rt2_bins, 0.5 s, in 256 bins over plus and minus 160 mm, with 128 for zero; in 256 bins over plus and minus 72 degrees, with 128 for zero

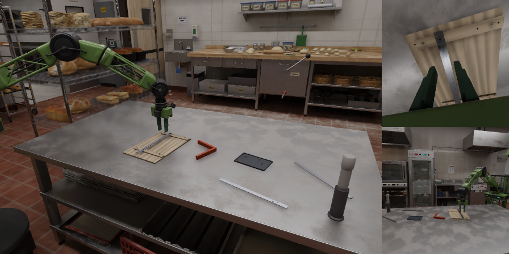R 1094 117 55, 0 1 -100, 81 -59 0, 35. Base. Camera 1190 -1183 601, 4 93 -38, 100 -6 -3

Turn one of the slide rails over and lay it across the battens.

0 139 141 148 128 128 128 168 128 128 128
